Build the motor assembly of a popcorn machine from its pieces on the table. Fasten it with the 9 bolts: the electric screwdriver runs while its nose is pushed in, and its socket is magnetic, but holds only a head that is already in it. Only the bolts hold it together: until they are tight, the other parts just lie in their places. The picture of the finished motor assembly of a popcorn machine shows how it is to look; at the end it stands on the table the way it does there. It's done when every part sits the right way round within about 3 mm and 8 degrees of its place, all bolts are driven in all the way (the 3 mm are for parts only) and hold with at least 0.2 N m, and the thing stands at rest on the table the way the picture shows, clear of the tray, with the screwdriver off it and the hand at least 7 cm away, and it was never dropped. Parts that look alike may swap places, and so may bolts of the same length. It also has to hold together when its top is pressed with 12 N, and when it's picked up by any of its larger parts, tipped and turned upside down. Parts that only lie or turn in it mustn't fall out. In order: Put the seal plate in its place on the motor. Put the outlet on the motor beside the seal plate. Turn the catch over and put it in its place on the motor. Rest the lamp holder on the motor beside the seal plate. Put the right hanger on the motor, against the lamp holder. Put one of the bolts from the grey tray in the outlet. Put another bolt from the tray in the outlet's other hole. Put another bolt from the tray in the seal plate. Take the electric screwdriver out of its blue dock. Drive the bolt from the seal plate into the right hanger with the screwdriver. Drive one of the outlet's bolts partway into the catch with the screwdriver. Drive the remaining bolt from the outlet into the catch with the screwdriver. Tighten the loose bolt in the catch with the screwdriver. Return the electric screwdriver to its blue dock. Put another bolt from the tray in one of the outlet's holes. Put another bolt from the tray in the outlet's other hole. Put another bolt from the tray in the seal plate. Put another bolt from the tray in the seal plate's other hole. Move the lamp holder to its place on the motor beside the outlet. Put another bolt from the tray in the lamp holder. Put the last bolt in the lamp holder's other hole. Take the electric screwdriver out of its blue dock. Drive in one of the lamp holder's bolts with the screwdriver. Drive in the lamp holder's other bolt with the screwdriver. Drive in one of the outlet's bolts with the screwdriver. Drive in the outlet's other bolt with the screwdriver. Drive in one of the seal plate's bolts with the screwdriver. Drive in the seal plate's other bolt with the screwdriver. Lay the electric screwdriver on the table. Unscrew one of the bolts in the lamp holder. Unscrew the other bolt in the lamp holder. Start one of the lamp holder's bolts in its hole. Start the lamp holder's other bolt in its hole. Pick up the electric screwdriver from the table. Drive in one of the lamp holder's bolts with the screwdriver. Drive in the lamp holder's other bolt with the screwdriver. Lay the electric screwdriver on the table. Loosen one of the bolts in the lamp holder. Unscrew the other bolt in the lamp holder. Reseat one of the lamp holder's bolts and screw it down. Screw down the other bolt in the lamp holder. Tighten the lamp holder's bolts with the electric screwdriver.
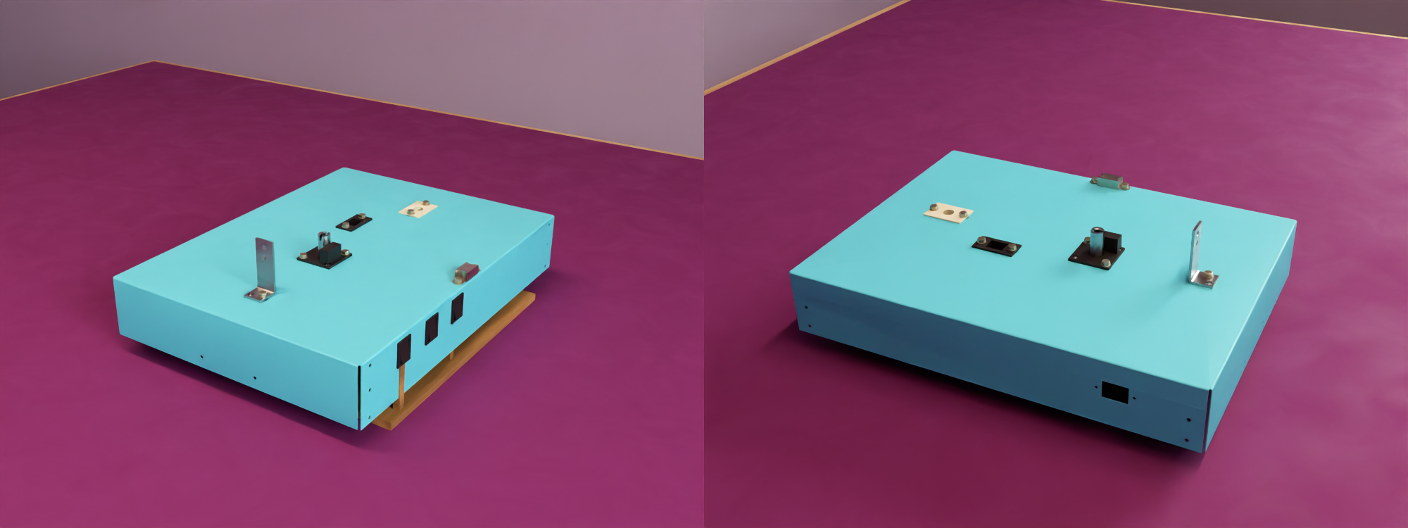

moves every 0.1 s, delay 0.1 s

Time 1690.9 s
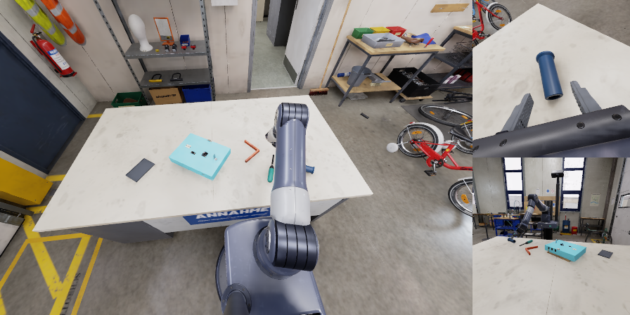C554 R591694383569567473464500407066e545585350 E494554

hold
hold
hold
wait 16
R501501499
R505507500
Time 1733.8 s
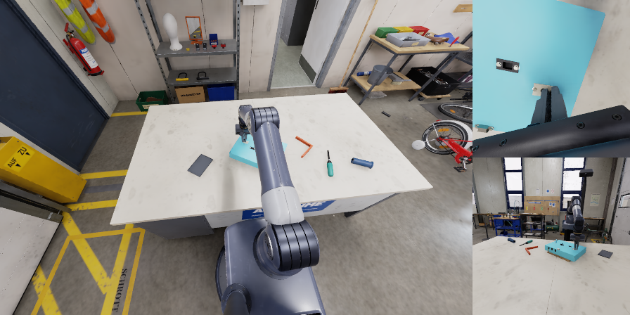C554 R507695426500600499400500495005e518592354 E494554

hold
hold
hold
hold
hold
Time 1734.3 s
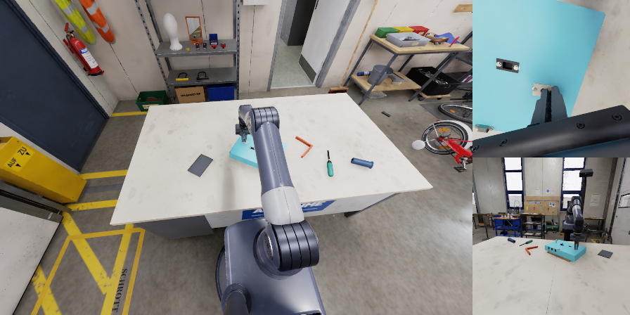C554 R507695426500600499400500495005e518592354 E494554

hold
hold
hold
hold
hold
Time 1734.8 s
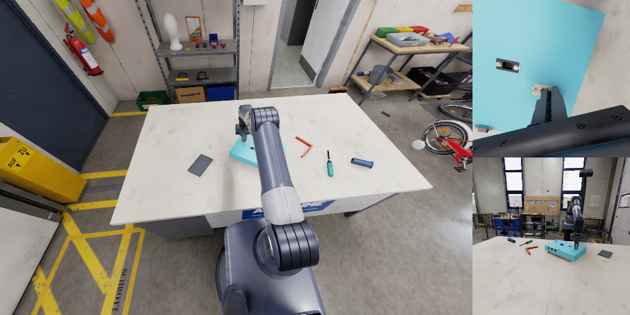C554 R507695426500600499400500495005e518592354 E494554

hold
hold
R501499499500497500500
R501499499500491500500
R501499499500487500500
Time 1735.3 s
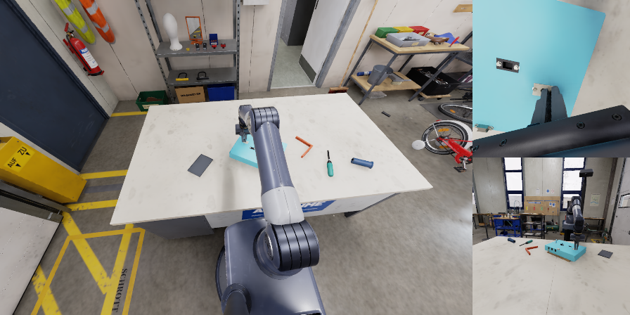C554 R507695426500600499400500493005e518592354 E494554

R501499499500485500500
R501499499500485500500
R501499500500485500500
R501499500500485500500
R501499500501485500500
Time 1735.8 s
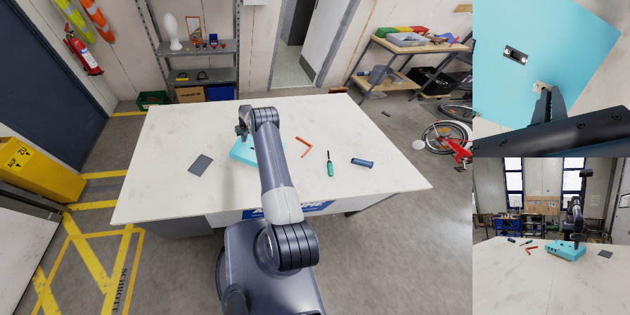C554 R508695426499600499407499464006e518592355 E494554

R500499499501485500500
R501499499500485500507
R501499499500485500500
R501499499500485500500
R500499499500485500500
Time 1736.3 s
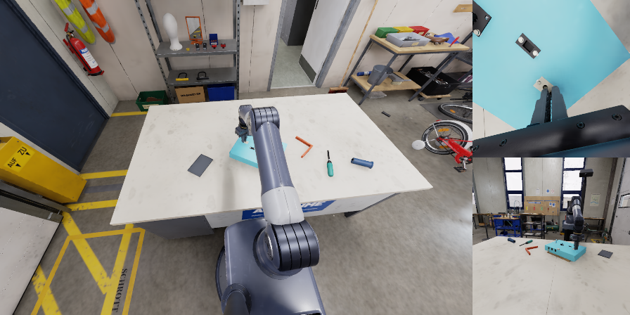C554 R508695426499600499421499438006e518592354 E494554

R500499499500485500500
R500499500500485500500
R501499499500505500500
hold
hold
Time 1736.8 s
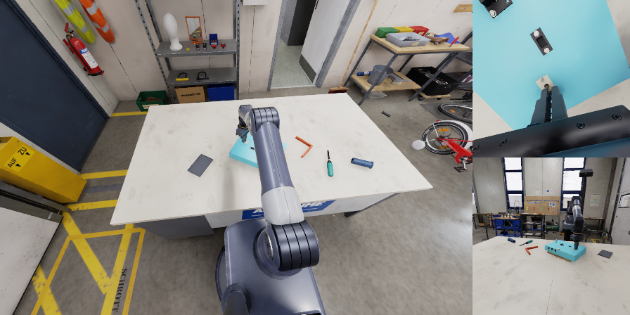C554 R508695426499600499428499430006e518592354 E494554

hold
hold
R501499499500500500514
R501499499500500500506
hold
